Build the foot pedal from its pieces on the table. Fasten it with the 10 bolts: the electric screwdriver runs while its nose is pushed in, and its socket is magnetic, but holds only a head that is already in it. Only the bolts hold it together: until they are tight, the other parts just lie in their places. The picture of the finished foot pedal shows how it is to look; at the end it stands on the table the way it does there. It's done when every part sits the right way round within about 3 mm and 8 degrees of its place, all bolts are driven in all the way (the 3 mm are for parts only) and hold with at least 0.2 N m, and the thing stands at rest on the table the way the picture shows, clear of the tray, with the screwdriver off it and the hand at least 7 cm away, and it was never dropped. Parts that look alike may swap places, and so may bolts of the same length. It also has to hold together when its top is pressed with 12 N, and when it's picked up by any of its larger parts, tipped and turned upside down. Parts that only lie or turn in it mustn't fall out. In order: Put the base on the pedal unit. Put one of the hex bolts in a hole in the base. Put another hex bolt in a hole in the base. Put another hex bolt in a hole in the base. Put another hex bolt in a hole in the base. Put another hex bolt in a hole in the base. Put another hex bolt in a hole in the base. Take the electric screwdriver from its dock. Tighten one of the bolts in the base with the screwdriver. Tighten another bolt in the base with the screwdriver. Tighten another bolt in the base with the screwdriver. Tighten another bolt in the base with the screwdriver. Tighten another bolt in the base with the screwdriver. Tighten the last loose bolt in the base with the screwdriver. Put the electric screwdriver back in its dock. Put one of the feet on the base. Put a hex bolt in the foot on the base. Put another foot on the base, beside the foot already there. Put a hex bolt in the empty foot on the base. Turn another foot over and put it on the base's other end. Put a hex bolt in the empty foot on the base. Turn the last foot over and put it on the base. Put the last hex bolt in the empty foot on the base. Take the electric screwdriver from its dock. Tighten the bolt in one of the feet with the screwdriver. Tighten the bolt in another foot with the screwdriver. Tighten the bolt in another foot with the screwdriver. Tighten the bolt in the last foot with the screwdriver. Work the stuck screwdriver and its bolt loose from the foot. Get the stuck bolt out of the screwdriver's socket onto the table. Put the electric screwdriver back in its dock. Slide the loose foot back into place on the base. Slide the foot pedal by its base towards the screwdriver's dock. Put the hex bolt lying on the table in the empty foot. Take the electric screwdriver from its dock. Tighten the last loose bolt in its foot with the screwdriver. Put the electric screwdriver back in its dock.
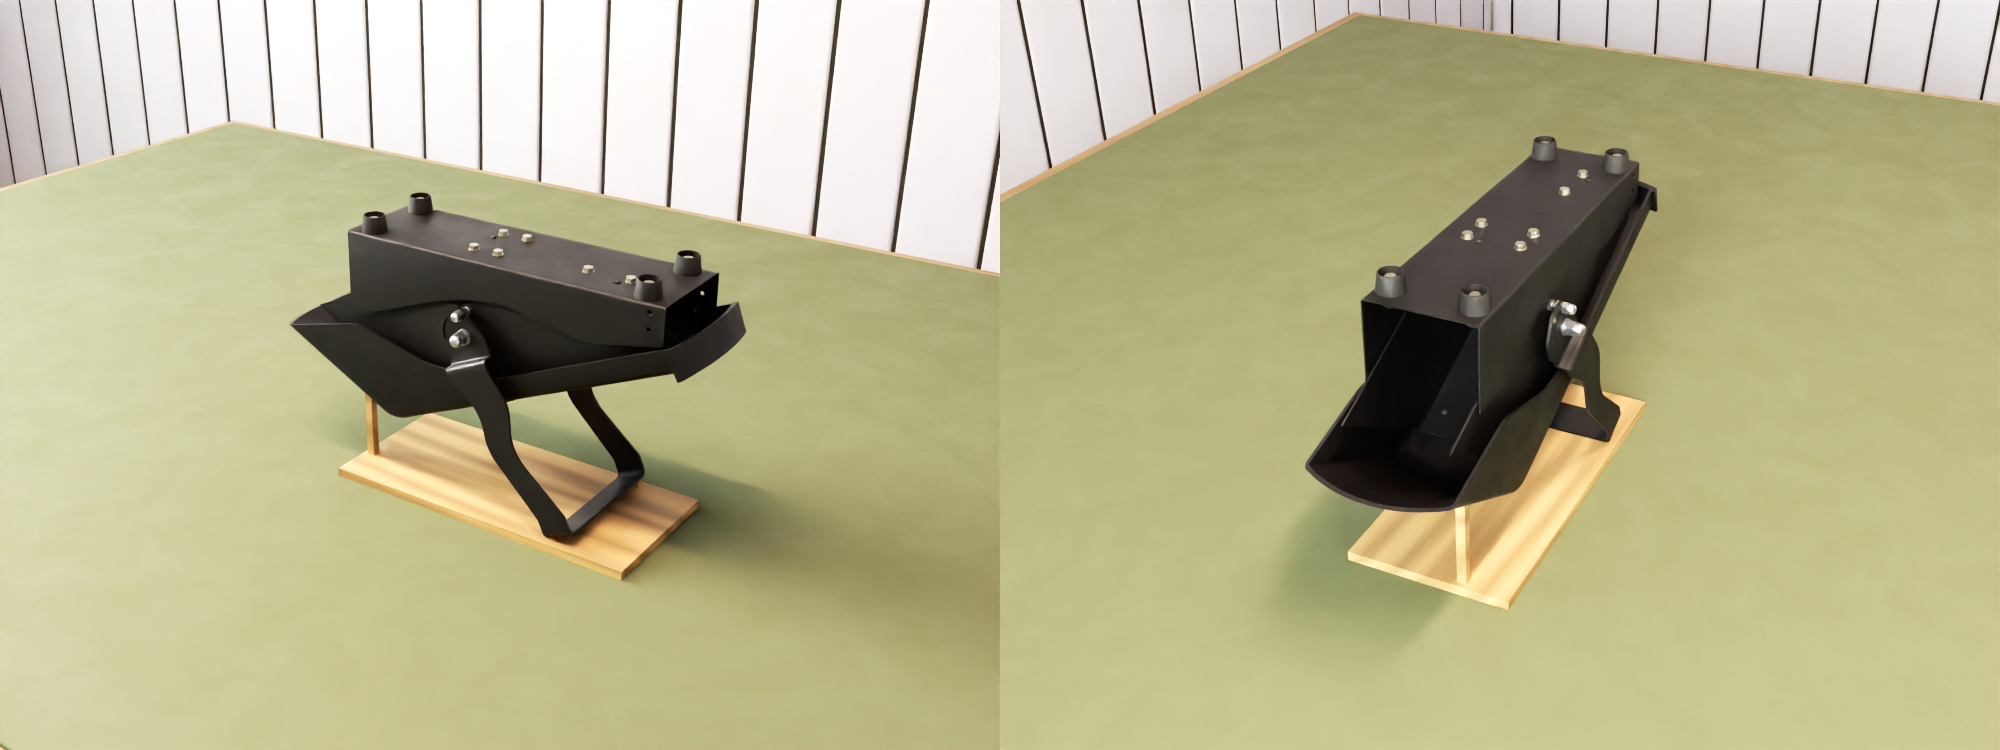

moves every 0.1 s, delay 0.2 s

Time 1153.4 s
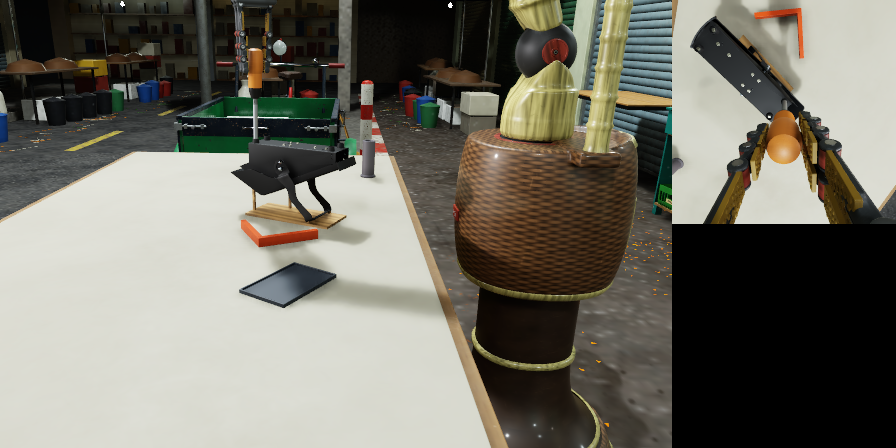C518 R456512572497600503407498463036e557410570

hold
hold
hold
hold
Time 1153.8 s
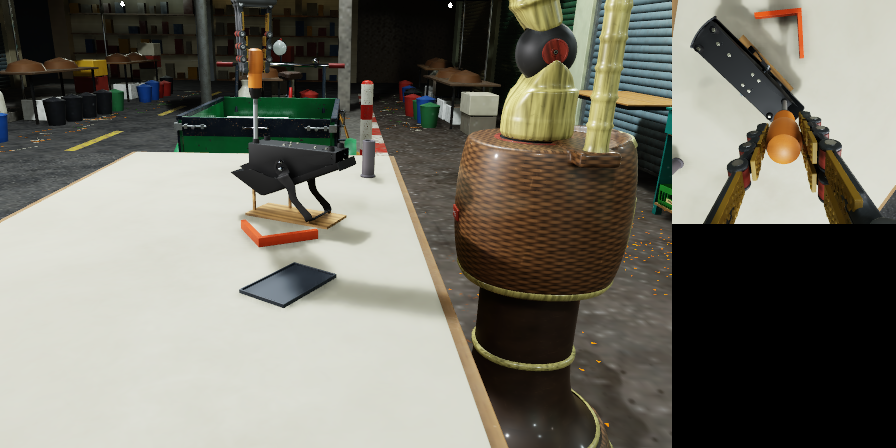C518 R456512572497600503407498463036e557410570

hold
hold
hold
hold
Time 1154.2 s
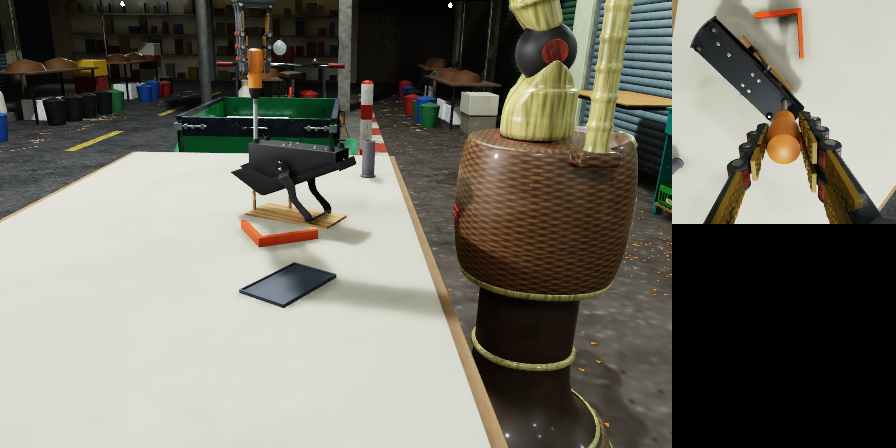C518 R456512572497600503407498463036e557410570

hold
hold
R503501501
R502501501500500500500
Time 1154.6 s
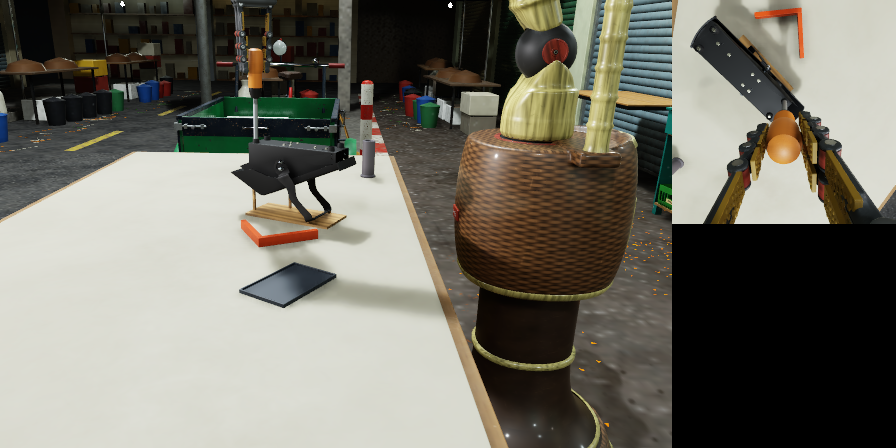C518 R456512572497600503407498463036e557410570

hold
hold
R503501501500500500500
hold
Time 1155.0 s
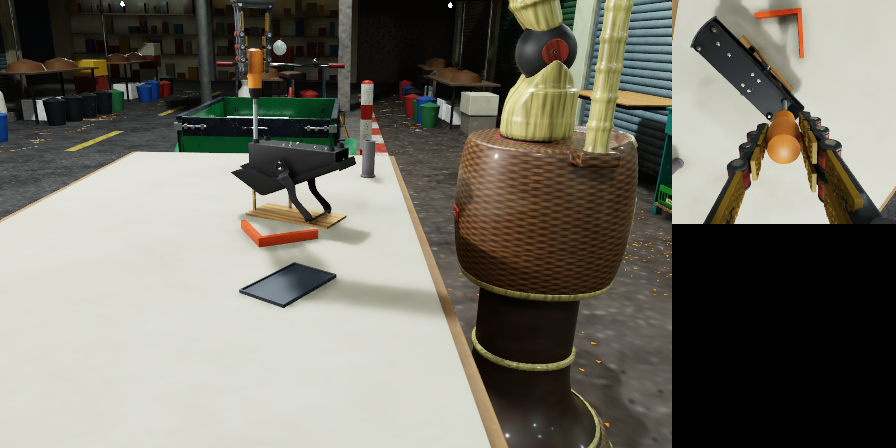C518 R456512573497600503407498463036e556410570

hold
hold
hold
hold
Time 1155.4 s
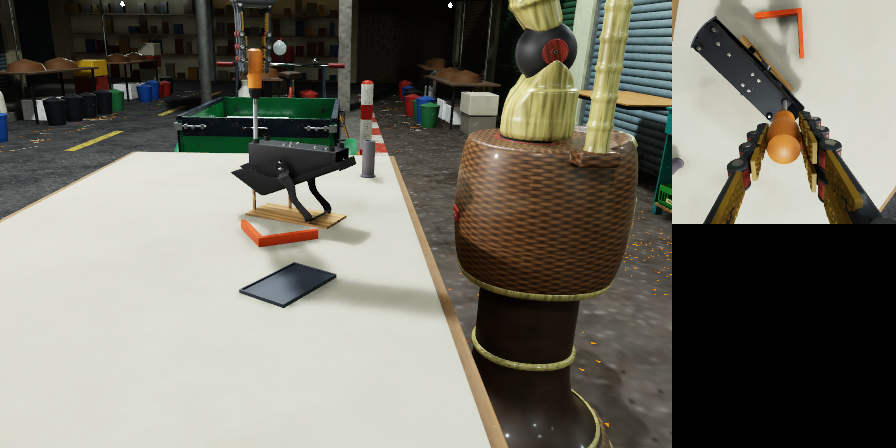C518 R456512573497600503407498463036e556410570

hold
hold
hold
hold
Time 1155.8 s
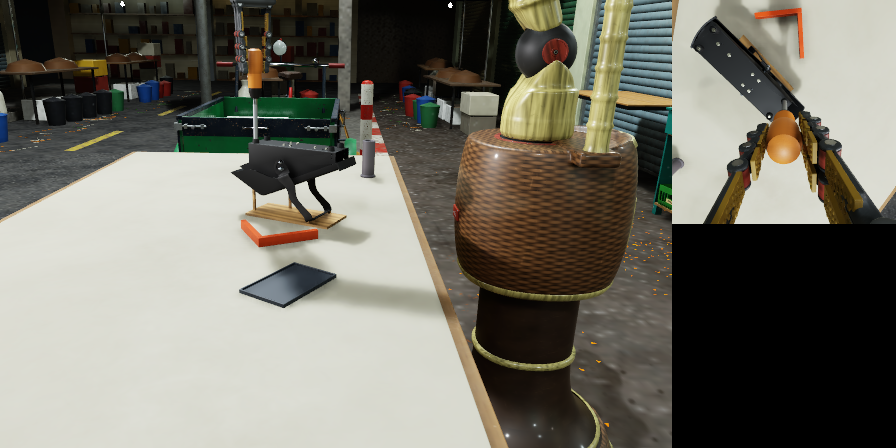C518 R456512573497600503407498463036e556410570

hold
hold
hold
hold
